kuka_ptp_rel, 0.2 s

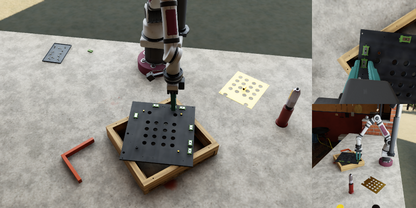R joints -18 26 120 -4 38 -89, 322 119 86, 0 6 -100, 100 4 0, 20. Camera 1135 170 966, -67 -10 -73, -15 99 0

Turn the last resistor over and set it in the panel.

PTP_REL {A1 0.00, A2 -0.96, A3 -0.17, A4 -0.53, A5 1.31, A6 -0.15}
